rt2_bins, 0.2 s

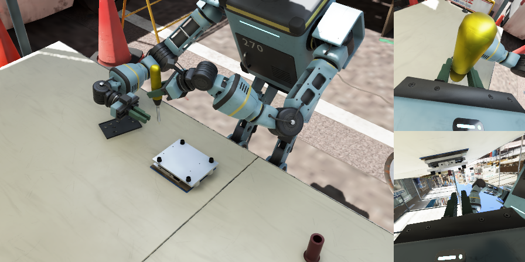R 557 -194 113, -15 98 -16, -99 -15 -4, 11. L 557 -136 267, 30 -81 -51, -94 -35 0, 35. Base. Camera 1339 746 1136, -56 -49 -67, -66 75 0

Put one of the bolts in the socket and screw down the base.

0 137 106 120 79 103 139 230 135 154 123 128 128 128 196 128 128 128
